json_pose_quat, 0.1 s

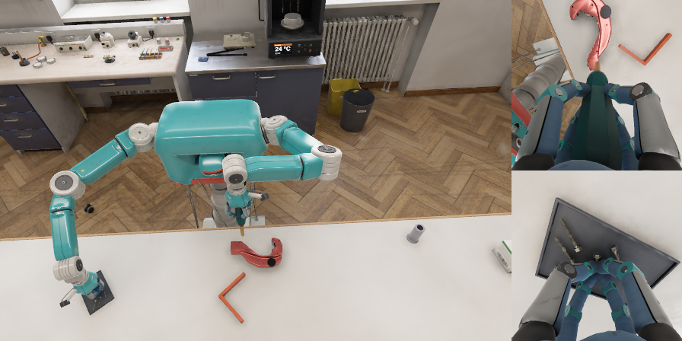R 522 -462 775, 0 0 -100, -94 -34 0, 0, tips 0 -7 123, 7 0 122, 0 7 123, -7 0 123. L 385 124 1088, 0 0 -100, 86 51 0, 25, tips 0 20 123, 19 0 123, 0 -19 123, -20 0 123. Base. Camera 956 196 1930, -67 -1 -74, 2 100 -4
{"right": {"position": [0.522, -0.462, 0.775], "rotation": [0.002, -0.819, 0.574, -0.001], "gripper": 0.000, "thumb": [0.000, -0.007, 0.123], "index": [0.007, 0.000, 0.122], "middle": [0.000, 0.007, 0.123], "ring": [-0.007, 0.000, 0.123]}, "left": {"position": [0.385, 0.124, 1.088], "rotation": [0.001, -0.496, -0.868, 0.001], "gripper": 0.025, "thumb": [0.000, 0.020, 0.123], "index": [0.019, 0.000, 0.123], "middle": [0.000, -0.019, 0.123], "ring": [-0.020, 0.000, 0.123]}, "base": [0.000, 0.000, 0.000]}

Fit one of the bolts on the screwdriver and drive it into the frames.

{"right": {"position": [0.521, -0.462, 0.773], "rotation": [0.001, -0.819, 0.574, 0.001], "thumb": [0.000, -0.001, 0.120], "index": [0.000, 0.000, 0.118], "middle": [0.000, -0.001, 0.118], "ring": [0.001, 0.000, 0.118]}, "left": {"position": [0.385, 0.124, 1.089], "gripper": 0.010, "thumb": [0.000, 0.002, 0.113], "index": [-0.009, -0.001, 0.106], "middle": [-0.001, 0.009, 0.105], "ring": [0.008, -0.001, 0.106]}}
